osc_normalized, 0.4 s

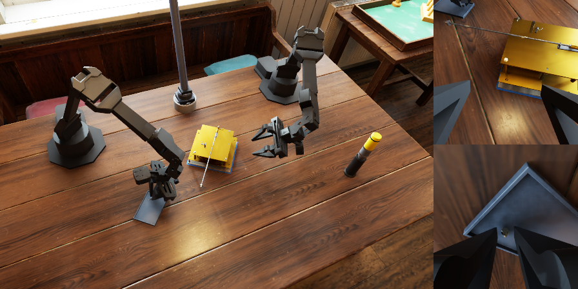R 392 -272 21, 0 -47 -88, 100 1 0, 14. L 415 100 154, -32 -67 -67, -90 44 -1, 60. Camera 937 -359 1001, -54 31 -78, 42 91 7

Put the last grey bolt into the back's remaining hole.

[-0.004, -0.004, -0.027, -0.011, 0.013, 0.002, 0.57, 0.000, 0.000, 0.000, 0.000, 0.000, 0.000, -0.81]
